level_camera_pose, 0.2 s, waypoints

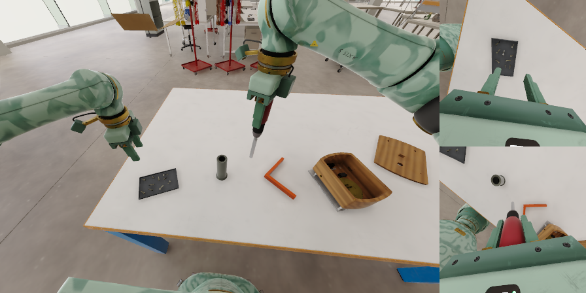R 105 234 308, 0 100 -1, 57 1 82, 35. L -274 367 314, 0 100 0, -20 0 98, 50. Base. Head 5 48. Camera 1297, 0 74 67, 100 0 0
R526558327500600499557501582035 L432592328500600500480500598050 B500500500 E500500

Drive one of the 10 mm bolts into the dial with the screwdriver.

R526558326500600500557500582025 L431591328500600500480500598050 B472516503
